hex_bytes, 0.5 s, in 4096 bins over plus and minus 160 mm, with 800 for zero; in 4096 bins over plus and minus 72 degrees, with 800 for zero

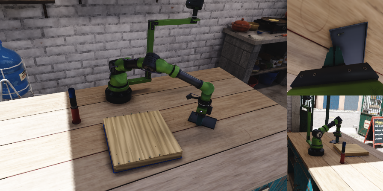R 344 735 880, 0 100 0, 45 0 89, 8. Camera 751, 3 55 84, 100 -5 0

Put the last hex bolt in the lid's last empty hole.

8287DD6E17858688C2DAF
